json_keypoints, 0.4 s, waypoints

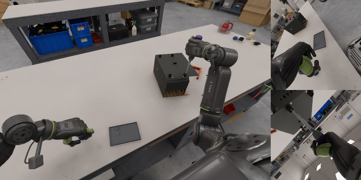R 500 -578 306, 60 -79 -9, 75 60 -27, 0, tips 35 64 103, 20 39 66, 5 37 67, -9 32 64, -23 34 64. L 376 62 92, 0 -4 -100, -10 99 -4, 5, tips 18 -33 106, 18 -62 108, 7 -43 74, -10 -41 66, -21 -39 59. Base. Head -26 46. Camera 94 -37 606, 62 -31 -72, -44 -90 0
{"right": {"points": [427.1, -483.0, 316.7, 492.2, -584.0, 309.0, 507.2, -572.0, 303.5], "thumb": [34.8, 64.2, 102.6], "index": [20.2, 39.1, 66.4], "middle": [5.3, 37.2, 67.1], "ring": [-9.3, 32.1, 64.1], "little": [-23.2, 34.4, 63.8]}, "left": {"points": [375.4, 66.2, 212.0, 374.7, 74.3, 91.6, 377.1, 49.5, 92.5], "thumb": [17.8, -32.6, 105.9], "index": [17.9, -61.7, 107.6], "middle": [6.6, -43.4, 74.0], "ring": [-9.7, -40.6, 66.0], "little": [-21.1, -39.1, 59.4]}, "base": [0.0, 0.0, 0.000], "head": [-0.458, 0.802]}

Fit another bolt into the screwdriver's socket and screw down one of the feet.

{"right": {"points": [426.7, -482.6, 314.0, 492.0, -583.5, 306.1, 507.0, -571.4, 300.7], "thumb": [34.2, 65.0, 102.3], "index": [20.9, 46.2, 56.6], "middle": [4.7, 46.1, 57.2], "ring": [-10.4, 43.0, 51.1], "little": [-21.9, 39.6, 45.9]}, "left": {"points": [374.8, 67.0, 212.1, 374.2, 75.1, 91.7, 376.6, 50.1, 92.7], "thumb": [17.9, -32.5, 106.0], "index": [17.7, -61.4, 108.4], "middle": [6.6, -43.1, 74.8], "little": [-20.9, -39.1, 59.5]}, "head": [-0.456, 0.802]}
